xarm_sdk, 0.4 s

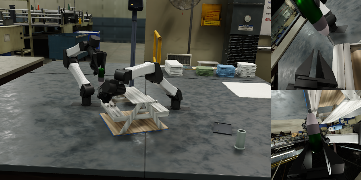R 240 -169 264, 79 48 -39, -53 85 -1, 35. L 315 -163 185, -53 -77 -36, -35 58 -74, 14. Camera 1751 82 589, -96 -3 -27, -4 100 3
right.set_servo_cartesian([240.0, -168.6, 264.5, -178.3, 67.0, -146.7])
right.set_gripper_position(401)
left.set_servo_cartesian([314.8, -163.0, 185.4, -115.9, -35.2, 161.0])
left.set_gripper_position(157)

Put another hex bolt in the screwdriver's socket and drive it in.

right.set_servo_cartesian([241.5, -167.2, 260.2, -178.1, 66.3, -146.5])
right.set_gripper_position(288)
left.set_servo_cartesian([315.0, -162.8, 185.6, -116.0, -35.2, 161.1])
left.set_gripper_position(162)
